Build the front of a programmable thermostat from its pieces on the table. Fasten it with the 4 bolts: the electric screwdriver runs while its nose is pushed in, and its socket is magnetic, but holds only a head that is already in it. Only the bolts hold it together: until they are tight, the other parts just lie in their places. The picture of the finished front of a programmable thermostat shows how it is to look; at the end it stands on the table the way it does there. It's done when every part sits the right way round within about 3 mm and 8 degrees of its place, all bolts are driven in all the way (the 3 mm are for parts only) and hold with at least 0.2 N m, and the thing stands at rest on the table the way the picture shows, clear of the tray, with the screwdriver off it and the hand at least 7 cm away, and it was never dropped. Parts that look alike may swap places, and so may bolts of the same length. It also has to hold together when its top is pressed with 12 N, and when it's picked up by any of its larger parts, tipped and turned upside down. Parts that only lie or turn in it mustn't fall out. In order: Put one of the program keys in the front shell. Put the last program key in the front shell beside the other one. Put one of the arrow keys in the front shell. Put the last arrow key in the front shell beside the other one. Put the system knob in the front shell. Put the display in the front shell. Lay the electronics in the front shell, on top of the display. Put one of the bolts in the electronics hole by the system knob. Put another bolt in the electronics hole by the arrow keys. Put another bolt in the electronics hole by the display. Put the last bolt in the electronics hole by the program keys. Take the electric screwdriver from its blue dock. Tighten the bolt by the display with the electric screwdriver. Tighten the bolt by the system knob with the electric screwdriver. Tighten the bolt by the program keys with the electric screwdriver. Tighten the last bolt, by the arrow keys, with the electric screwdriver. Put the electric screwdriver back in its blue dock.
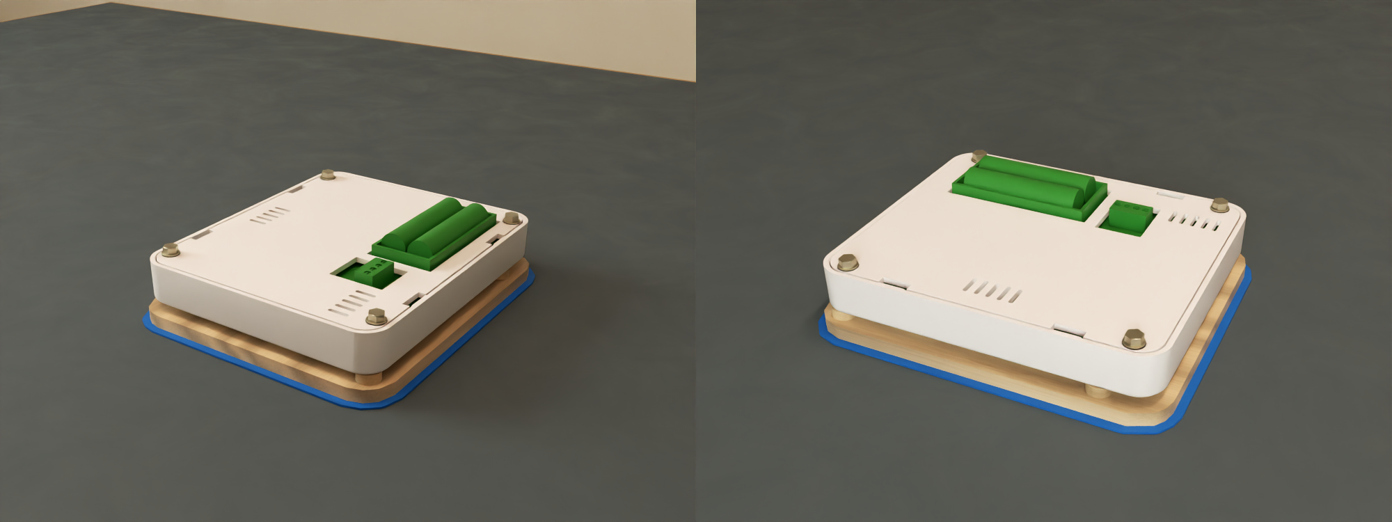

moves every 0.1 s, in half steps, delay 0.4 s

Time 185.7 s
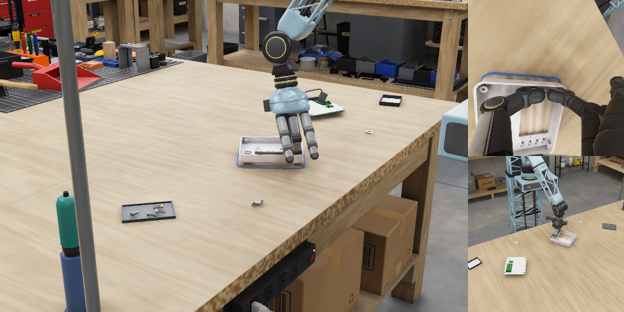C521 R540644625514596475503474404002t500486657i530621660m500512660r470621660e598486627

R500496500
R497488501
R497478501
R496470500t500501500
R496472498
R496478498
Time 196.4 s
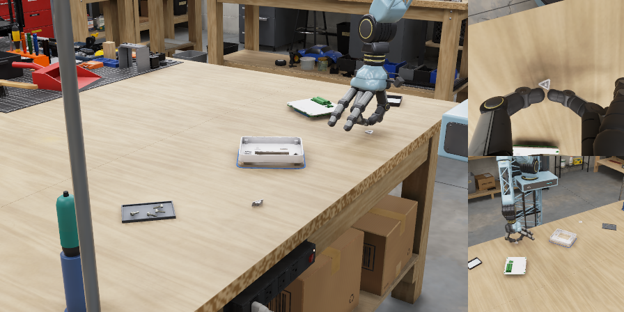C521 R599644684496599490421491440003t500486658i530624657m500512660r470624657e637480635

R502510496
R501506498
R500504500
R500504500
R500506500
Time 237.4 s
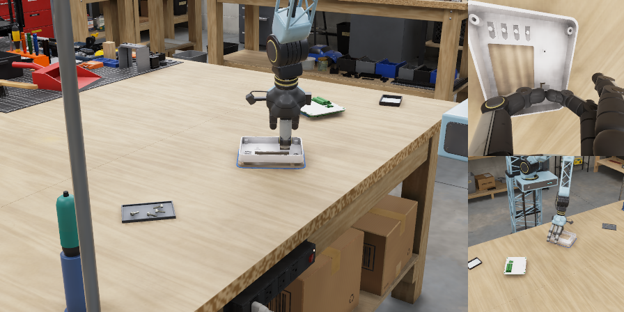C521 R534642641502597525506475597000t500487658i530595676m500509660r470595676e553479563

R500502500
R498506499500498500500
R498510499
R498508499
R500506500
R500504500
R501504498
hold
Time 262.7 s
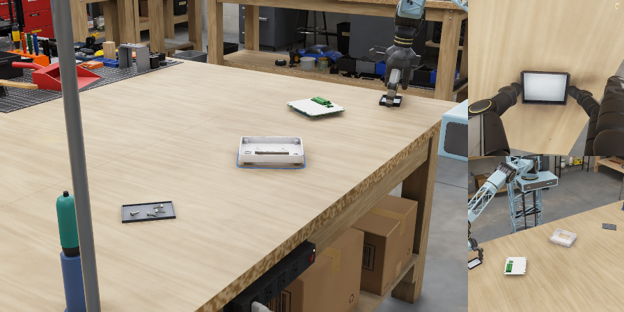C521 R636644762490599505535499594090t500440676i530616664m500553678r470619662e627527655

hold
Ri500497502r500496502
Ri500498501r500496502
Rr500496502
Rr500496502
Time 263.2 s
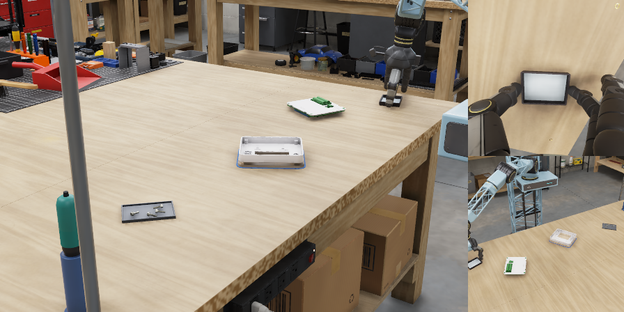C521 R636644762490599505535499594089t500441676i530607670m500553678r470608670e627527655

Ri500498501r500496502
hold
Ri500498501
R500496500i500498501
R498492499i500498501
R493484492500496500500i500498501
R484476482500492500500
R472468465501486498500i500498501
R459464452499478497500
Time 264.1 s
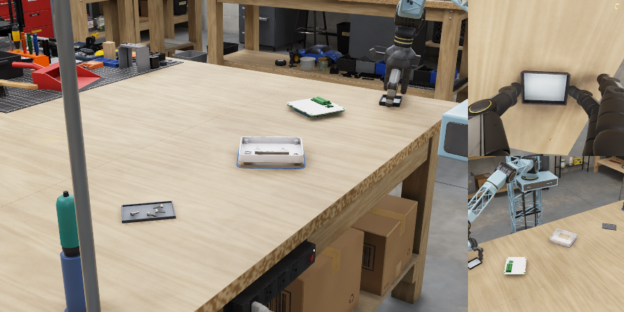C521 R636644762490599505535499594089t500441676i530603673m500553678r470600674e627527655

R446466437499472497500
R439470427499468497500
R436474419500466496500
R433476417500464496500
R433482417499464497500
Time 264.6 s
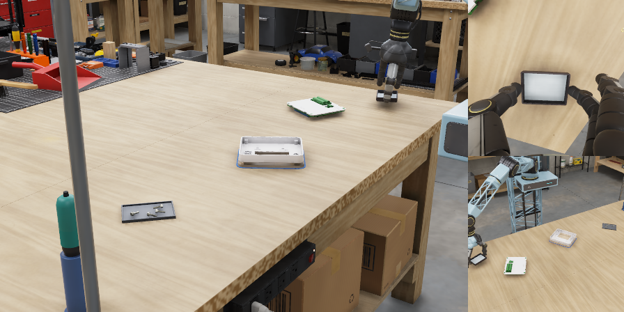C521 R629637755490599504523498597089t500441676i530600674m500553678r470600674e623516651

R432484419499466497500
R433484417499468497500e458448454
R431484417499468497500
R433486417499468497500
R435486418499468497500
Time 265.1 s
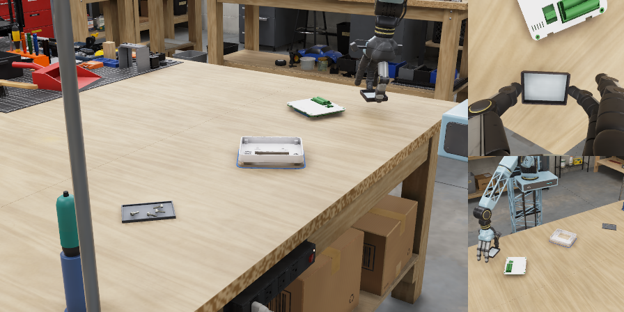C521 R613632734491600502493497600089t500441676i530600674m500553678r470600674e613497640

R433486417500468496500
R430486418500468496500
R431490417499468497500
R433492417501468498500
R434492416501468498500
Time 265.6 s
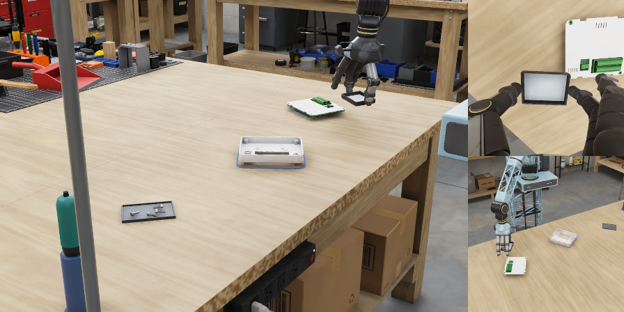C521 R597628716493600501468497595089t500441676i530600674m500553678r470600674e604483628

R432490415501468498500
R432492415501470498500
R431494417501468498500e470474451
R431494417501468498500
R431494417501468498500
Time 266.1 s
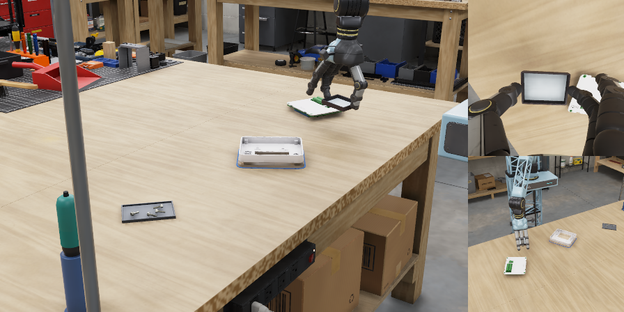C521 R578626693495600501440496580089t500441676i530600674m500553678r470600674e598473616

R433494417501468498500
R432496415500468500500
R434502416500468500500
R432504415502468501500
R432504415503468499500
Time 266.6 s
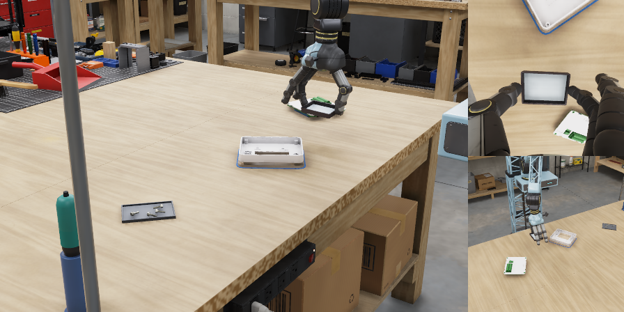C521 R560624672496600501420496560089t500441676i530600674m500553678r470600674e591467604

R432506415503468499500
R435512417503468499500e467498458
R436518419502468501500
R439524423502470501500
R447534433502474501500
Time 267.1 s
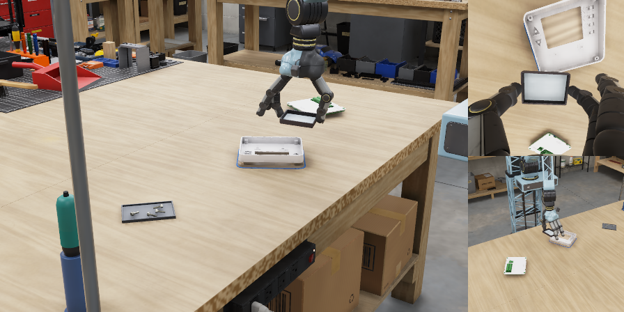C521 R544624653496600502407496537089t500441676i530600674m500553678r470600674e585463593

R460538448502482501500
R472538465499490502500
R484532482499494502500
R494522495
R498510499
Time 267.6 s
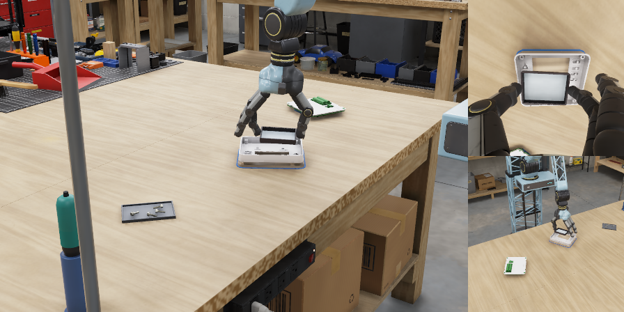C521 R528631632496600503401495509089t500441676i530600674m500553678r470600674e577465585

hold
hold
hold
hold
R500500500
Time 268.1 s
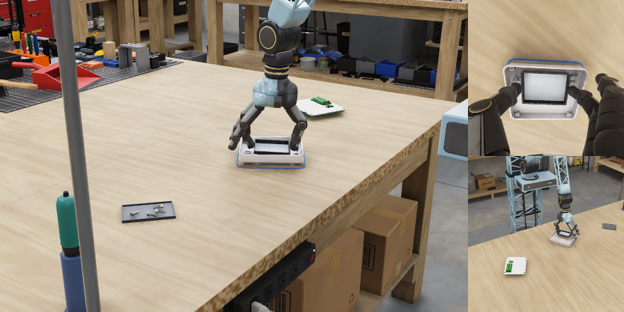C521 R524637628495600503400495506089t500441676i530600674m500553678r470600674e572469586

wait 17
R500500500501500498500
R500504500
R497508501
R499508502
R499506502
R500504500
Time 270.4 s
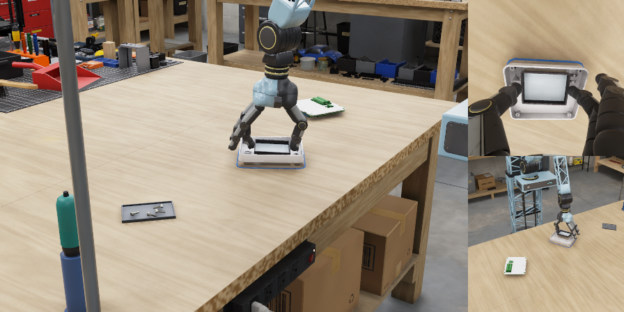C521 R524637628495600503400495506089t500441676i530600674m500553678r470600674e572469586

R500504500
hold
R501502498
R504502497
R504502495
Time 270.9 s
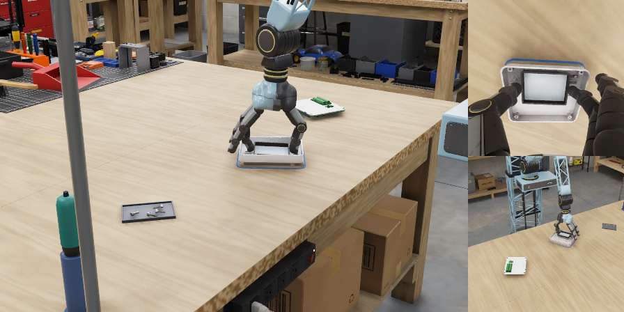C521 R524639629496600503400495506089t500441676i530600674m500553678r470600674e571470586

hold
R504500497
R503502499499500497500
hold
R500504500499502497500m500490499
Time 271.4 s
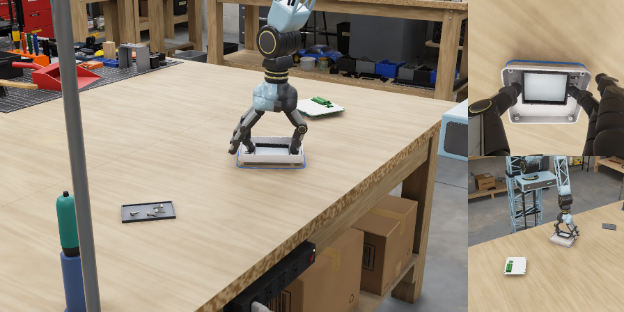C521 R525639628495600503400495506089t500441676i530600674m500553678r470600674e571470586

R500504500
R500504500501500498500
R500502500
hold
hold
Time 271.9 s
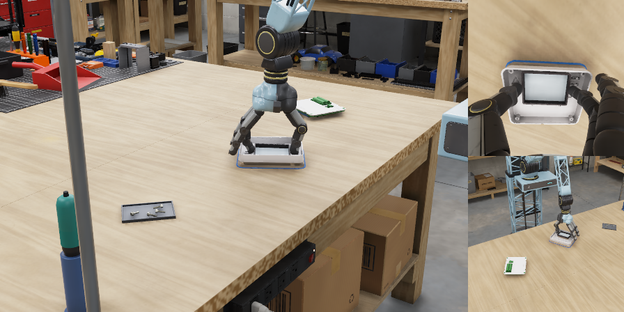C521 R525640628497600503400497506089t500442676i530600674m500554678r470600674e570471586

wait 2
Rt500503500m500494500
Rt500501500m500498500
Rt500499500m500501500
hold
Rt500499500m500501500
Rt500498500
Rt500496500m500503500
Rt500495500i500509495m500506500r500509495
